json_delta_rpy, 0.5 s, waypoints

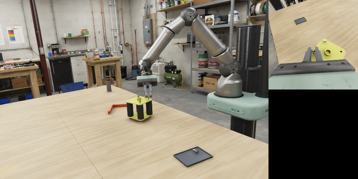R 534 -127 131, 39 68 -62, 87 -50 -1, 13. Base. Camera 1106 738 426, -48 -85 -24, -86 50 -7

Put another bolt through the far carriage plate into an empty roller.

{"arm": {"position": {"x": -2.5, "y": -5.9, "z": -0.2}, "rotation": {"roll": 13.0, "pitch": -7.5, "yaw": -0.9}, "grip": 0.00}}
